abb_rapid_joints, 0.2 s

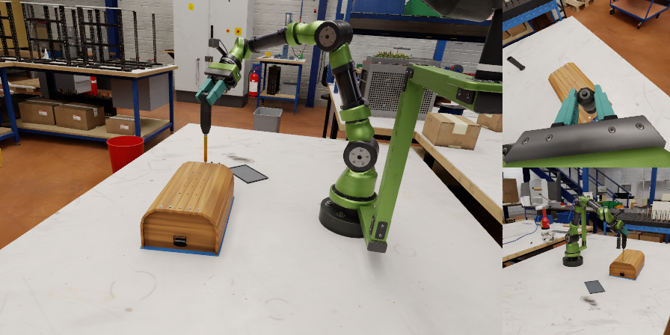R joints 13 18 -17 88 24 104 42, 449 -34 317, 32 72 -62, 91 -41 0, 31. Camera 163 890 493, 14 -92 -37, -98 -18 7
MoveAbsJ [13.4,17.7,-16.8,87.7,23.9,104.2,41.6], vmax, fine, tool0;
g_MoveTo 30.8;

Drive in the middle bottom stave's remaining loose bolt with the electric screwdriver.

MoveAbsJ [13.5,17.9,-16.7,88.3,24.4,103.7,41.2], vmax, fine, tool0;
g_MoveTo 0.0;
